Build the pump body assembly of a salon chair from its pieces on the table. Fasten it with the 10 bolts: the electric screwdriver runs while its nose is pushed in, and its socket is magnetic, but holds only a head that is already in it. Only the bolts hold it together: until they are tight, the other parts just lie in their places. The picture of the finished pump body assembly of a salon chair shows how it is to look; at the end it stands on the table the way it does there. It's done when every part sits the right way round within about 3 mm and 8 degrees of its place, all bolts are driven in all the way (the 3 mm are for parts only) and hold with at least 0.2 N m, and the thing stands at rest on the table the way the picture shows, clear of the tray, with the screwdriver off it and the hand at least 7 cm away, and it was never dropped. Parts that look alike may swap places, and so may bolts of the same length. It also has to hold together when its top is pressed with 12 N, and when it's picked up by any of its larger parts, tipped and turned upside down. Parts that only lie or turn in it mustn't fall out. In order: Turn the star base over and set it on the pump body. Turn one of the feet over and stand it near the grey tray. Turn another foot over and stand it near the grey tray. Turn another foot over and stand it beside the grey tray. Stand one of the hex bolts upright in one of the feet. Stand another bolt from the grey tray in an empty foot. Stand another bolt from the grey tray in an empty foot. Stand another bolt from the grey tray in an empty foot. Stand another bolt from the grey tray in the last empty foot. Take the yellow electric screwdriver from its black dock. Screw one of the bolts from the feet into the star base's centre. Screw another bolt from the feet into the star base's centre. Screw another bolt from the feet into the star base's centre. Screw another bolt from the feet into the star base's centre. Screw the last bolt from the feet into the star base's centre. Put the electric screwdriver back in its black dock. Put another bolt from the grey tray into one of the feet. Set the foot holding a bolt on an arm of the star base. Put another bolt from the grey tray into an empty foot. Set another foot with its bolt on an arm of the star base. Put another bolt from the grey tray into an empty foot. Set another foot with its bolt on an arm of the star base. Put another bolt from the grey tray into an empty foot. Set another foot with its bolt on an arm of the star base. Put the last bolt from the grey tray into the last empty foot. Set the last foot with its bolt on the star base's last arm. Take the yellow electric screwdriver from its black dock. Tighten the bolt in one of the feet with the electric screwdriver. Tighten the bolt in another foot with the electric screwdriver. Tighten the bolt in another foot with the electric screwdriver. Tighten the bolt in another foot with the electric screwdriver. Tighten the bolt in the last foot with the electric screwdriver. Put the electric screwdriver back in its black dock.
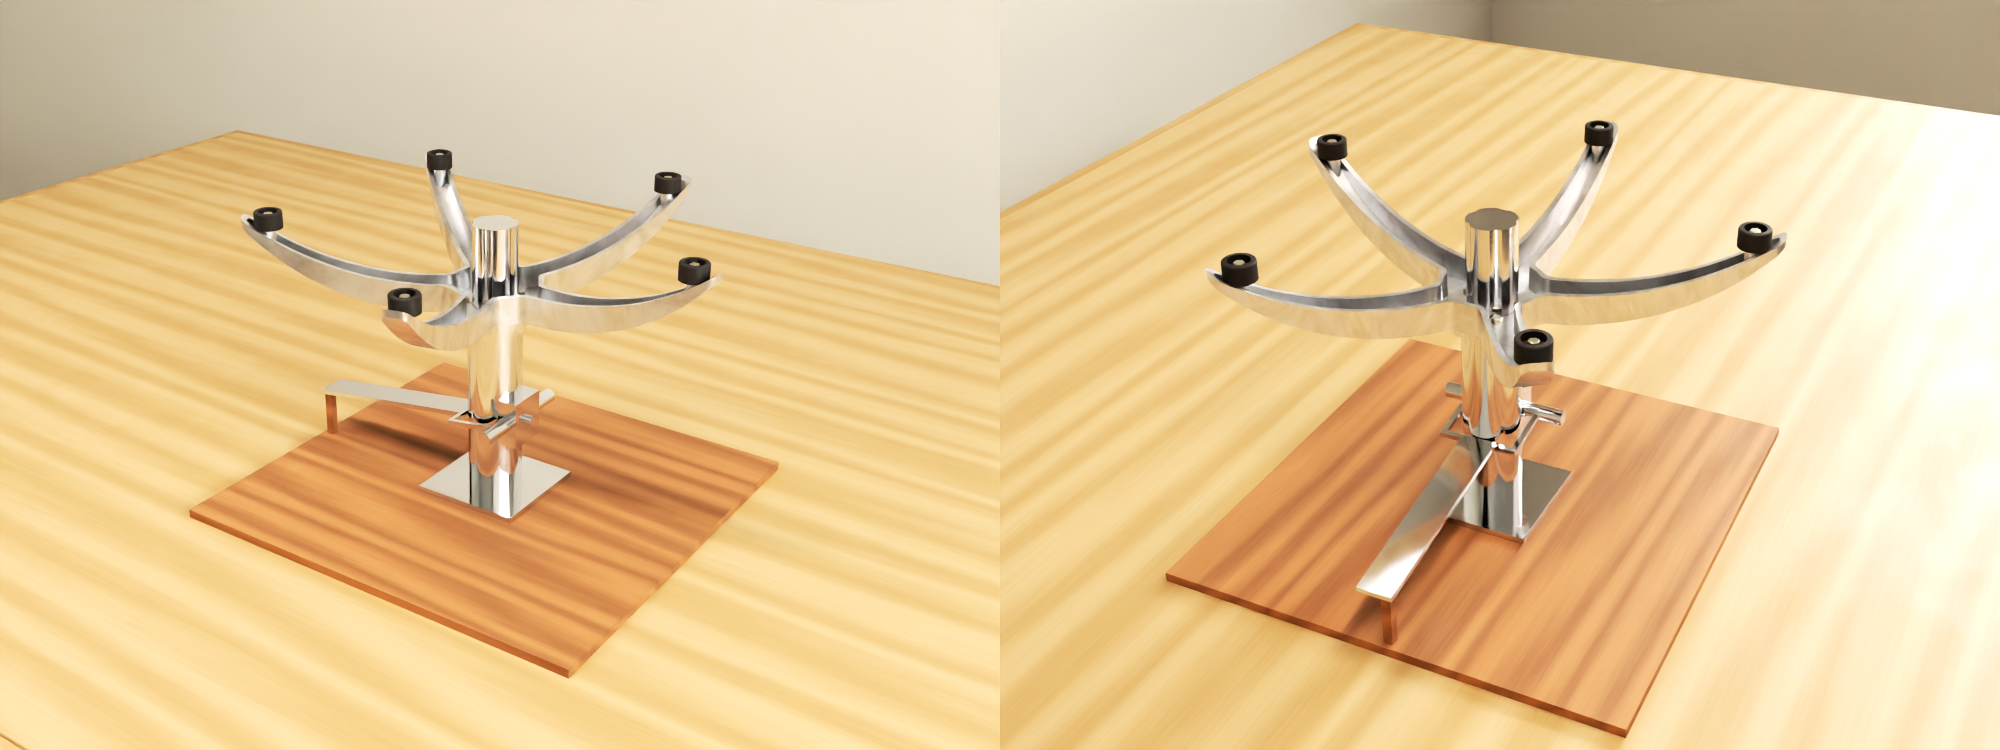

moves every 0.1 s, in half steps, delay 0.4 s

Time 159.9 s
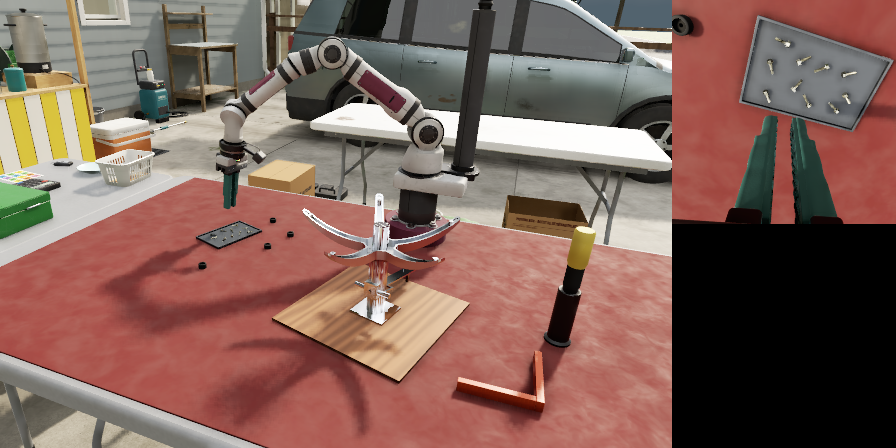C524 R431624555486599504456497410011

R499526504502496500500
R500514500
hold
hold
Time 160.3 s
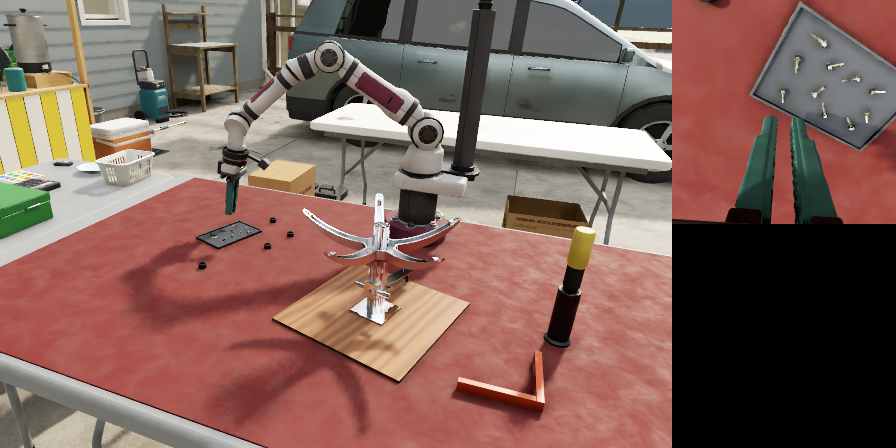C524 R430631559484599503476499403011

hold
hold
hold
hold
